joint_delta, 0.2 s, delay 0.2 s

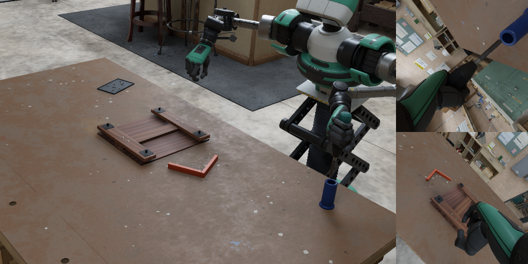R joints 105 66 -78 111 76 -70 32, 572 -230 933, 0 0 -100, 97 26 0, 8, tips 17 31 107, 18 64 108, 6 43 74, -10 40 66, -21 39 60. L joints 120 69 -105 101 20 -74 -7, 633 513 1006, 15 98 -15, -96 18 21, 0, tips 35 -64 102, 20 -37 74, 6 -37 74, -9 -33 72, -21 -31 70. Torso joints 147. Base. Camera 1852 1183 1714, -60 -65 -47, -76 65 5

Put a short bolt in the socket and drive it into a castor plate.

R500501500501500500500499i500500500m500500500r500500500l500500500 L512502514501517493478500t498492496i501492481m499493479r499493477l500490475 B500500500
